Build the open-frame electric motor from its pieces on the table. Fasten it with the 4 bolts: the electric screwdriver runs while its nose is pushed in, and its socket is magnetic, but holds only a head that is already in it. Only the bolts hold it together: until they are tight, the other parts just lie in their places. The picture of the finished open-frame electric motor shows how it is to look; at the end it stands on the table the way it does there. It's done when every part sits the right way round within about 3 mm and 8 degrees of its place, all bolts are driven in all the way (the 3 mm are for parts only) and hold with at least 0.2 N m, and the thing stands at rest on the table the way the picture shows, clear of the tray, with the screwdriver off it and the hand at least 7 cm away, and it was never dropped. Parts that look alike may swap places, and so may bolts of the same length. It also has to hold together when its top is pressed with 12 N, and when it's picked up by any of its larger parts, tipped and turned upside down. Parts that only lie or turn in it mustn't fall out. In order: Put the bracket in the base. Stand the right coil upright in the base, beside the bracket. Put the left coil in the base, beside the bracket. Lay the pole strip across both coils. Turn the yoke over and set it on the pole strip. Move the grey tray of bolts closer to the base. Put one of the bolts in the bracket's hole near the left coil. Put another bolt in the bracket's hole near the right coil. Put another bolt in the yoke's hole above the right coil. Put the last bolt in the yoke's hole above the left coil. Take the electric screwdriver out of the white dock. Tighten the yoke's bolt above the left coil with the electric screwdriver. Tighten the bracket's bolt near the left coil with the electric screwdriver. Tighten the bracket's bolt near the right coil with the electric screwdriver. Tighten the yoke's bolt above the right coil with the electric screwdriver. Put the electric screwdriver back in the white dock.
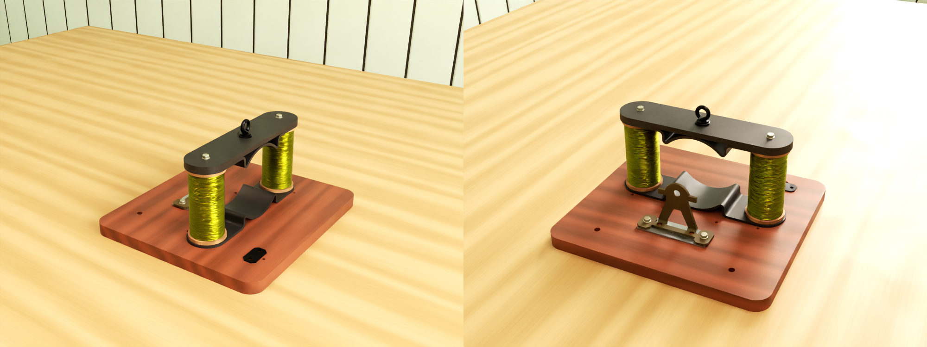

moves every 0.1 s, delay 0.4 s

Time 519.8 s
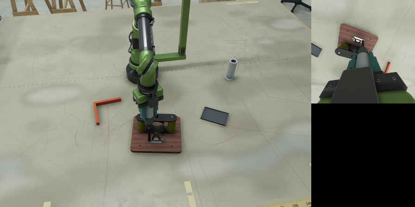C546 R494677414500600500411500454035e489596488

hold
hold
Re495501498
hold
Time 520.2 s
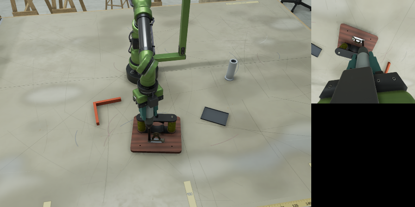C546 R494677414500600500411500454035e489596488

hold
hold
hold
hold
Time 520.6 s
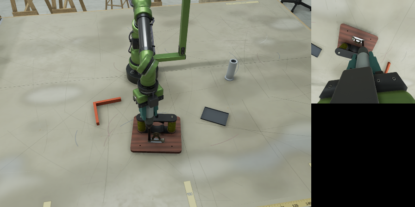C546 R494677414500600500411500454035e488596488

hold
hold
hold
hold
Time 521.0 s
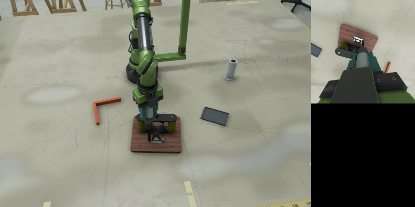C546 R494677414500600500411500454035e488596488

hold
hold
hold
hold
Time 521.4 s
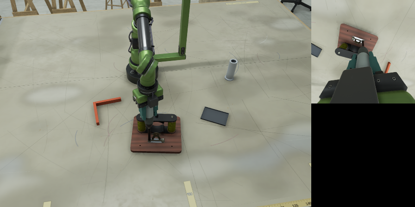C546 R494677414500600500411500454035e488596488

hold
hold
hold
hold
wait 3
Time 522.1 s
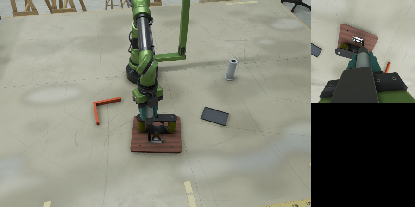C546 R494677414500600500411500454035e488596488

hold
hold
hold
hold
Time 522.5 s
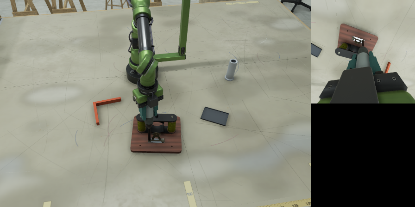C546 R494677414500600500411500454035e488596488

hold
hold
hold
hold
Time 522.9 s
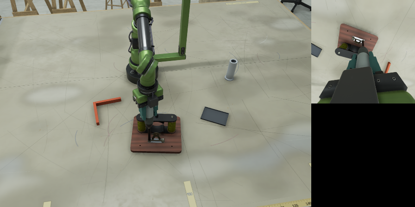C546 R494677414500600500411500454035e488596488

hold
hold
hold
hold
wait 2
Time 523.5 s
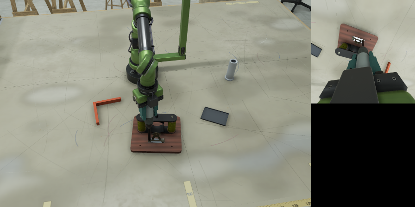C546 R494677414500600500411500454035e488596488

hold
hold
hold
hold
hold
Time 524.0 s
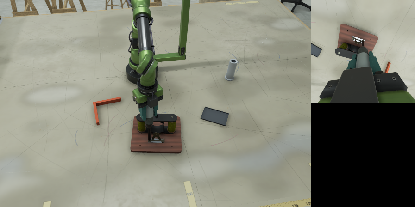C546 R494677414500600500411500454035e488596488

hold
hold
hold
hold
hold
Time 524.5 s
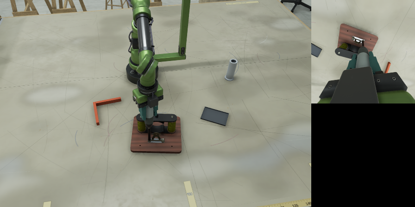C546 R494677414500600500411500454035e488596488

hold
hold
hold
hold
hold
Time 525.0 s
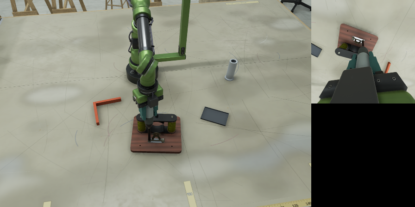C546 R494677414500600500411500454035e488596488

hold
hold
hold
hold
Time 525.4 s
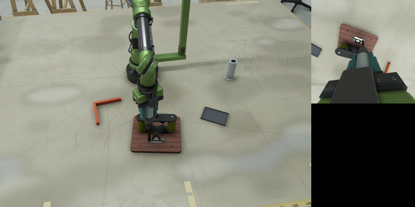C546 R494677414500600500411500454035e488596488

hold
hold
R500502501
R500497501
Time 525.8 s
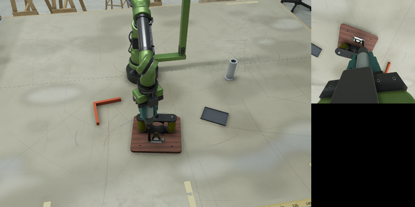C546 R494677414500600500411500454035e488596488

R501488501
R502478501
R502469501500499500500
R501467500500498500500
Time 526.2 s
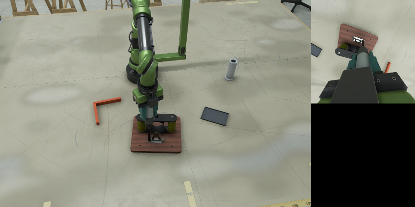C546 R494676414500600500411500454035e488596489

R507470500500494500500
R516475500500488500500
R524487500500483500500
R529500499500482500500
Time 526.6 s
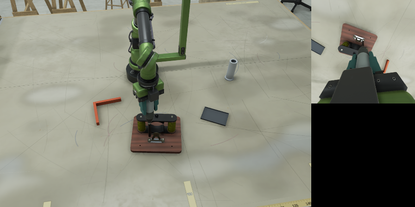C546 R495667415500600500412500453035e488595491

R525513498500484499500
R514520498500488499500
R506520500500493500500
R502514500
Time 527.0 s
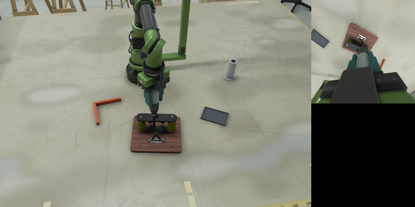C546 R503659415500600500423500437035e490595490

R500506500
hold
hold
hold
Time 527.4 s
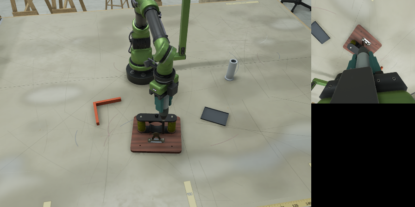C546 R508667414500600500433500426035e491596488

hold
hold
hold
hold
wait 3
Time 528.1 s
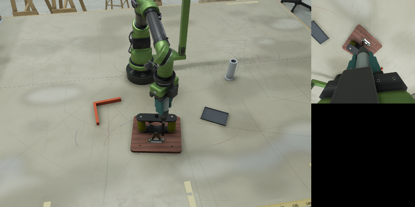C546 R508668414500600500433500426035e490596488

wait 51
R501501500
R501505500
R501509501
R501510500
R501509500
R501507500
R500505500
hold
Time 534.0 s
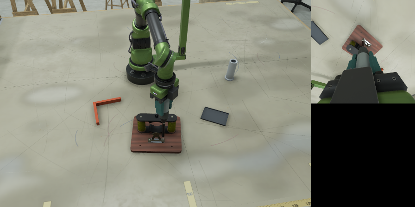C546 R508670414500600500433500426035e491597488

R500501500
R499500500
R499500501
R500499501
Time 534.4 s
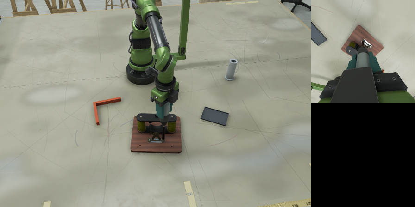C546 R509674414500600500433500426035e491597487

R501499501
R501499499
hold
R500499498
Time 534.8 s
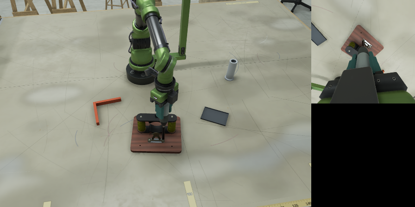C546 R508674414500600500433500426035e491597487

R500500499
R500502500
R500504500
R500506500500500499500
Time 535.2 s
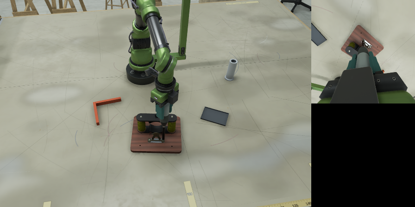C546 R509674414500600500433500426035e491597487

R500507500
hold
hold
hold
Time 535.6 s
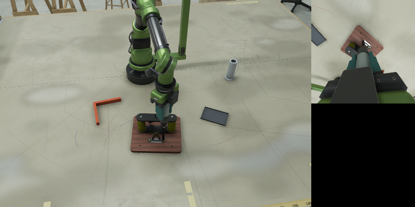C546 R509675414500600500433500426035e491597486

hold
hold
hold
R501505500
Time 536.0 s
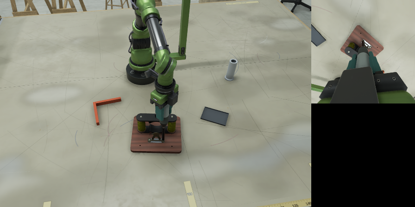C546 R508676414500600500433500426035e491598486

hold
R500505500
R500505500
hold
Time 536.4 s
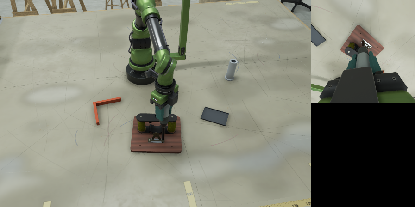C546 R508676414500600500433500426035e491598486

R501505500
R501506500
hold
hold
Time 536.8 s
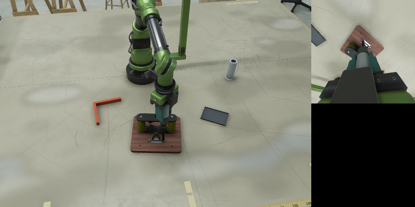C546 R508676414500600500433500426035e491598486

hold
hold
hold
hold
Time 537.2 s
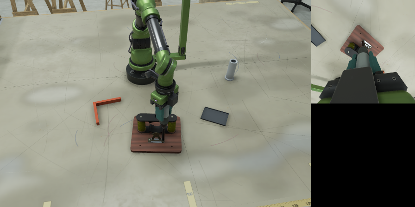C546 R509676414500600500433500426035e491598486

R500506500
hold
hold
hold
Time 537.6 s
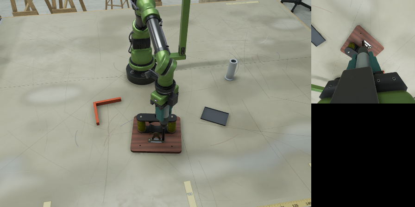C546 R508677414500600500433500426035e491598486

hold
hold
R501506500
hold
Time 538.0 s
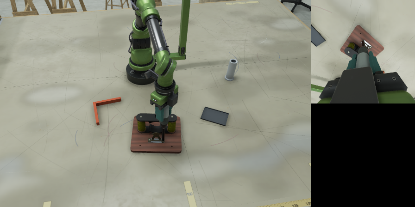C546 R508677414500600500433500426035e491598486

hold
hold
hold
R500506500
